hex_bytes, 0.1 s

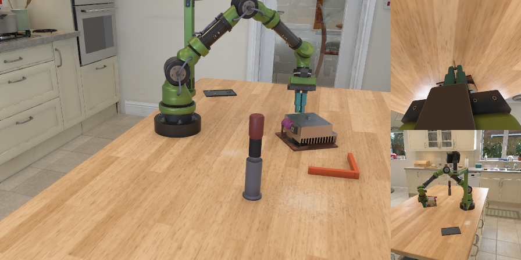R 393 434 1321, -6 95 -30, 100 5 -4, 8. Camera 485, 0 36 93, 100 0 0

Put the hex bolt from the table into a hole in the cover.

76C8067EB8076BF7C0FFF
